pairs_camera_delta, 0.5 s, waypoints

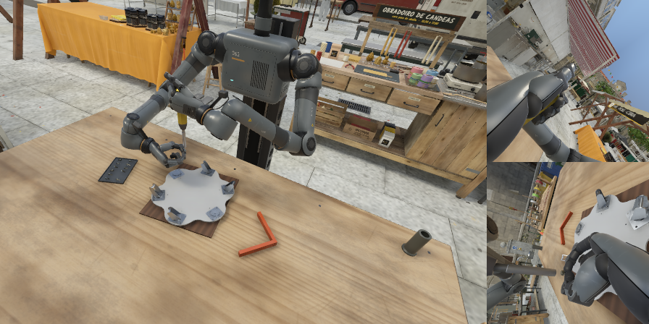R -218 -36 894, 96 -16 23, 24 90 -36, 0, tips 18 40 107, 24 53 109, 6 44 69, -13 41 61. L -212 -256 786, -29 -73 62, 92 -4 38, 0, tips 69 -94 79, 25 -47 79, 6 -43 76, -13 -41 72. Camera 690, 11 -77 -63

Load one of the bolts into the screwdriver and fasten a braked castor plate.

R: position x=+3 y=-6 z=-4 rotation rx=-0.6 ry=-0.3 rz=+0.2 thumb thumb_x=+1 thumb_y=+2 thumb_z=-2 index index_x=+0 index_y=-3 index_z=-3 middle middle_x=+0 middle_y=+0 middle_z=+0 ring ring_x=+0 ring_y=+0 ring_z=+0 | L: position x=+0 y=-1 z=+0 rotation rx=-0.2 ry=+0.0 rz=+0.0 thumb thumb_x=-2 thumb_y=-1 thumb_z=+0 index index_x=+0 index_y=+0 index_z=-4 middle middle_x=+0 middle_y=-1 middle_z=-5 ring ring_x=+0 ring_y=-2 ring_z=-3
